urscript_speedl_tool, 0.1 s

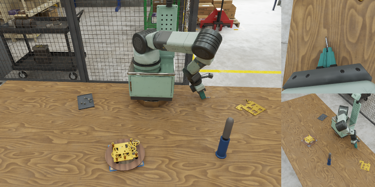R 363 787 1088, 43 90 9, 19 0 -98, 4. Camera 806, -2 57 82, 100 3 0

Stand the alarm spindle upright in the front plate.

speedl(in_tool([0.010, 0.000, -0.026, 0.00, 0.00, 0.00]), a=5)
rq_move(244)
